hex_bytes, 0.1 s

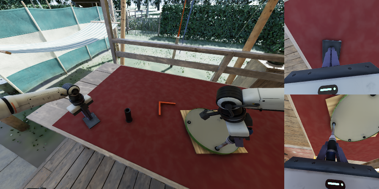R 416 427 163, 54 82 -19, 34 -1 94, 31. L -369 580 371, 1 100 -1, 51 1 86, 3. Base. Camera 595, 0 69 72, 100 0 0

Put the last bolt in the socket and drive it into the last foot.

800800800800800800FFF800800800800800800FFF800800800
